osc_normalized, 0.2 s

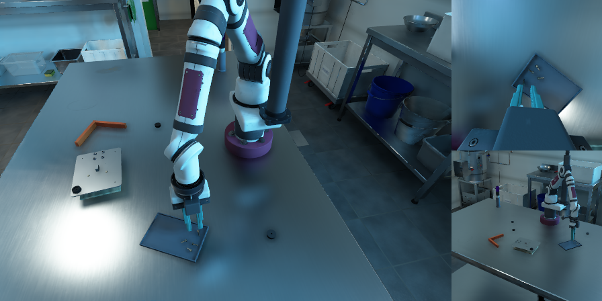R 228 314 34, 1 4 -100, 100 4 1, 16. Camera 218 646 588, -15 -72 -68, -98 20 0

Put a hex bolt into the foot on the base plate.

[-0.028, 0.013, -0.009, 0.025, 0.011, -0.015, 0.61]
